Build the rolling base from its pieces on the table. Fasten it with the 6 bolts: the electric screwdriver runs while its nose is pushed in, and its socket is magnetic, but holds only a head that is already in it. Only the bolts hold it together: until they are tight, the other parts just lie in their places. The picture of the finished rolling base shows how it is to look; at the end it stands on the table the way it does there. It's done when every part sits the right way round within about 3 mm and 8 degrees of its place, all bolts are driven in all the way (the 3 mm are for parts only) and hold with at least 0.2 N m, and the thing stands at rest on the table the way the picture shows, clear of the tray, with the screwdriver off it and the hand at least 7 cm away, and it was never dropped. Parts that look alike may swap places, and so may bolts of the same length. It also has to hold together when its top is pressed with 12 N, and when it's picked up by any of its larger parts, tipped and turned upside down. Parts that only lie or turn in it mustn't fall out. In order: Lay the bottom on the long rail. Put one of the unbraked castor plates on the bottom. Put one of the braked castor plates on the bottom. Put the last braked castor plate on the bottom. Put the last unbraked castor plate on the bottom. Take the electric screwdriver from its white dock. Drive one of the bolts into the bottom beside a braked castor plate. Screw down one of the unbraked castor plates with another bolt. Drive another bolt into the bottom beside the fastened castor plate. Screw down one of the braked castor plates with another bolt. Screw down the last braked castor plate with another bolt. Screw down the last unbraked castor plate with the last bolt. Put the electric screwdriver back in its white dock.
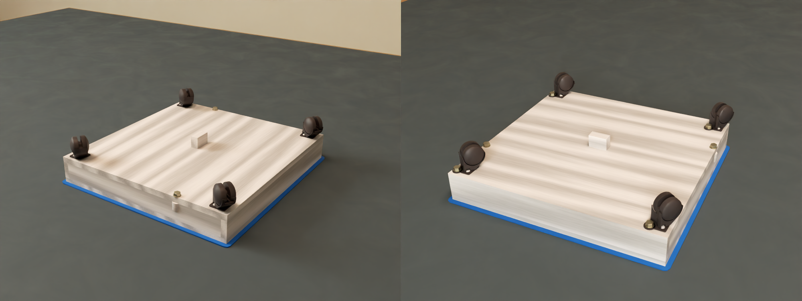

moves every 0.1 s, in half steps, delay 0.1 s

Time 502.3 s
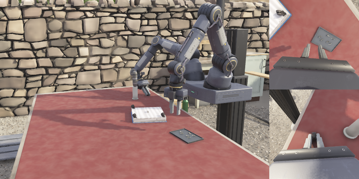C514 R523629741544567440419501441016e547529777 L548606557500600501577501436028e591483574

R503440496503504496500
R504428494505508491500
R504412489506512484500
R502400486510514480500
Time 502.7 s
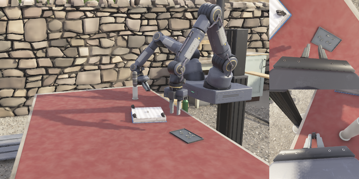C514 R523617740544567440417504444016e549519775 L548606557500600501577501436028e591483574

R504392485511516477500
R504392485511518475500
R506396484511518475500
R507396481512516474500
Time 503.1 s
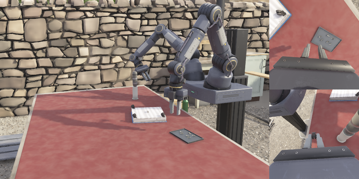C514 R524596737547565440413522455016e553504769 L548606557500600501577501436028e591483574

R507400472515518471500
R506404460520522467500
R507416439523528460500
R510432422527532454500
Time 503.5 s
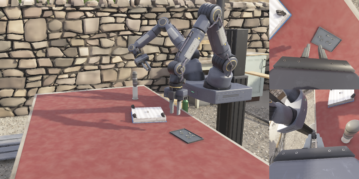C514 R525574731552562441415545472016e558491761 L548606557500600501577501436028e591483574

R512454408530532451500
R513472404532532450500
R512486397534532451500
R512492397535530453500
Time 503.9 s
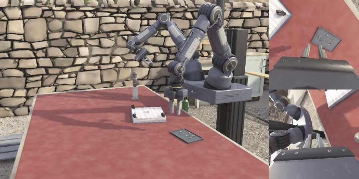C514 R527564713559556441434575504016e557486753 L548606557500600501577501436028e591483574

R512496397535528453500
R512498393537528452500
R513498395538526454500
R513498399538526454500
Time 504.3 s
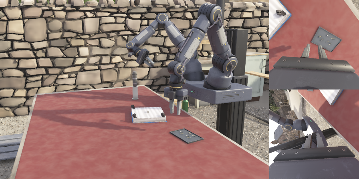C514 R530563690565550443467587538016e550486745 L548606557500600501577501436028e591483574

R512498397540526453500
R512500397541526455500
R512514402542524454500
R512532406544522453500
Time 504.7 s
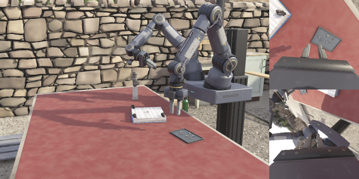C514 R532563668571543444505576565016e542488734 L548606557500600501577501436028e591483574

R509554421543520456500
R507572435541518459500
R505588454535516466500
R504598470531514472500
